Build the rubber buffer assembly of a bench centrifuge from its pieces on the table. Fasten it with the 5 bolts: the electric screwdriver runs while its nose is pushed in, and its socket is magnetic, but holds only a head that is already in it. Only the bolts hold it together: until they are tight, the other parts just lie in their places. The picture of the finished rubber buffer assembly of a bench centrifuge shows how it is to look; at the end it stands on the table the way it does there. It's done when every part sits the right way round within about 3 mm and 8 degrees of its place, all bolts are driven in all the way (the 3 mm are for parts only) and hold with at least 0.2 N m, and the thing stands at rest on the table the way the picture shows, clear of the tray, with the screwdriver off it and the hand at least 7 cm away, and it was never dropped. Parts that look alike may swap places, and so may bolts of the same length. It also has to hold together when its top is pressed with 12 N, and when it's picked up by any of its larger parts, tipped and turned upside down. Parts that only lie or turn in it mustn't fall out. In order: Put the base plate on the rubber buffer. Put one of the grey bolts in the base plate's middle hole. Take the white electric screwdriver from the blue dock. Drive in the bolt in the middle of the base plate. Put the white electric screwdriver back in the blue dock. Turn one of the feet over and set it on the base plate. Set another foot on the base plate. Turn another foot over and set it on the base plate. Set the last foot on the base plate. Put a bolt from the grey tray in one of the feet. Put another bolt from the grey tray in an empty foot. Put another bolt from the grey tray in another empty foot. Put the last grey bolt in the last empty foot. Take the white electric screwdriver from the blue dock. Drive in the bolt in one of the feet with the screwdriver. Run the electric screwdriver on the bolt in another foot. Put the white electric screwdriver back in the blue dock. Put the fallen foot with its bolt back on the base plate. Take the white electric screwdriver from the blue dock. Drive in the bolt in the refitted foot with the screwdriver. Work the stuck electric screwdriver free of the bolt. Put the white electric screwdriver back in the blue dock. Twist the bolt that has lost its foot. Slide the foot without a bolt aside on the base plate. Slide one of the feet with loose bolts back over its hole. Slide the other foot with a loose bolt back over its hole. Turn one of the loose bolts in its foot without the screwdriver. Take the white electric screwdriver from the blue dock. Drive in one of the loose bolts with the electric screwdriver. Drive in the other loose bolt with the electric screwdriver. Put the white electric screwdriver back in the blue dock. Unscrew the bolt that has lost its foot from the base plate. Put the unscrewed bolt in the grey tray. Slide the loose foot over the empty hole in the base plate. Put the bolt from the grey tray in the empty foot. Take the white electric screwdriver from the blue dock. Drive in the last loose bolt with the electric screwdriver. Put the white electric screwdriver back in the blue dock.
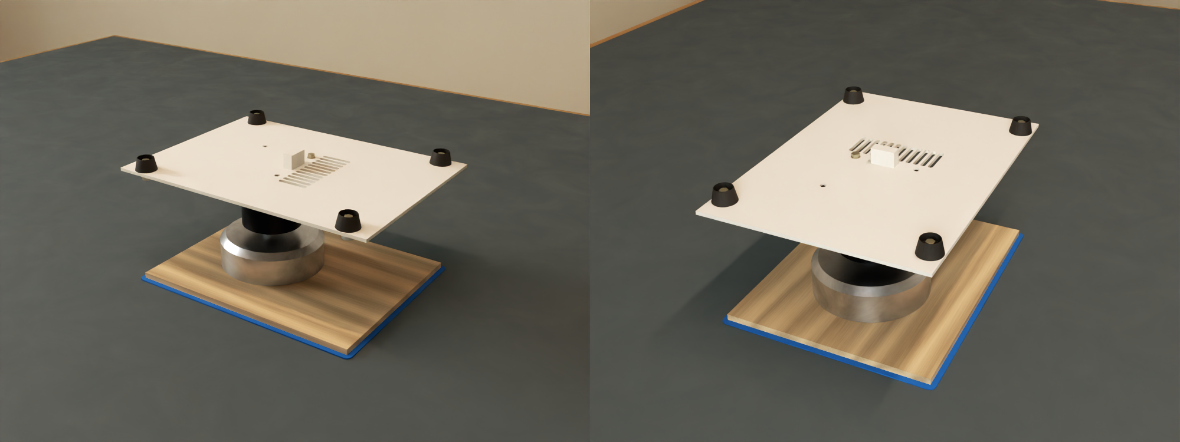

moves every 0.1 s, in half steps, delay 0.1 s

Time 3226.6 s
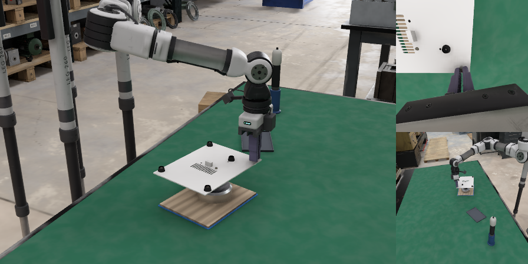C524 R531644530500600500544500590006e444565539

hold
hold
hold
hold
hold
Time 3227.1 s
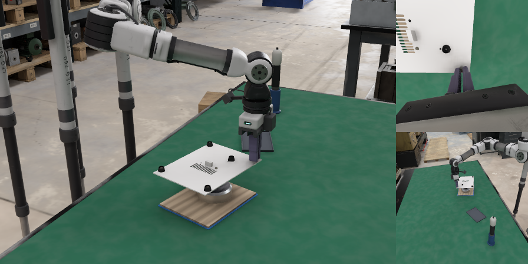C524 R531644530500600500544500590006e444565539

R501500498498502499514
R501500498498502499506
hold
hold
hold
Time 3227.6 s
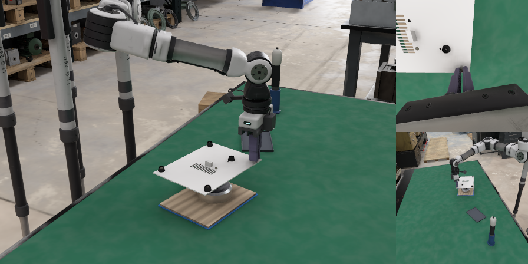C524 R531644530500600499544500590016e443565539

hold
hold
hold
R502500501500524500500
R502500501503566500500
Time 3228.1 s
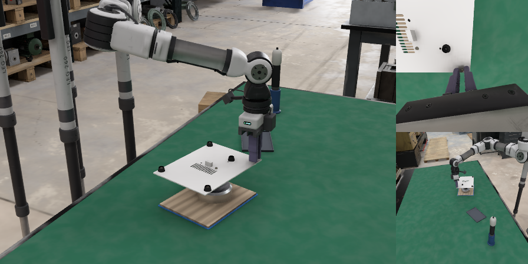C524 R532644530501600499549501587012e444565539

R502500501503602500500
R500500500500616500500
R500500500500616500500
R500500500500616500500
R498500499501616498500
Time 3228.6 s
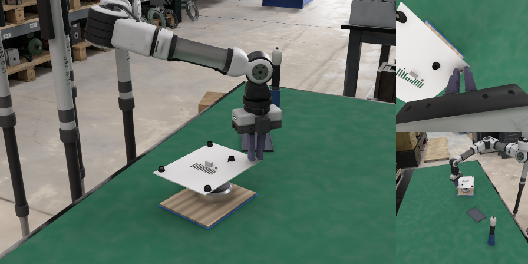C524 R532644530500600500599500512012e444563539

R500500500501616498500
R498500499501618498500e498500499
R500500500500618500500
R500500500500616500500
R499502502500616500500
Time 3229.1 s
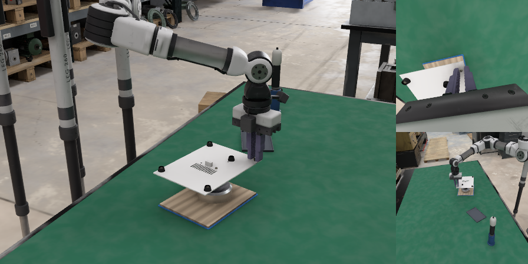C524 R532644530500600500563500423012e444562539

R500500500501616498500
R500500500501616498500
R498500499501618498500
R498500499500618500500
R498500499502616501500
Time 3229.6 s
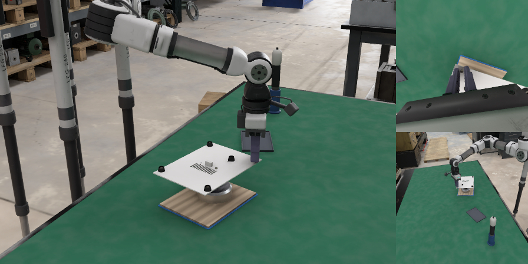C524 R531644529501600500468500405012e445560539

R502500501503616500500
R502500501501616498500
R502500501500618500500
R500498500500618500500
R498500499500616500500
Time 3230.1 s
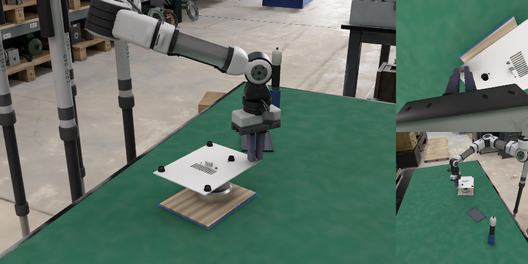C524 R531644530501600500403501476012e446558540

R498500499500616500500
R500500500501616498500
R502500501501616498500
R500500500503616500500
R500500500502594501500
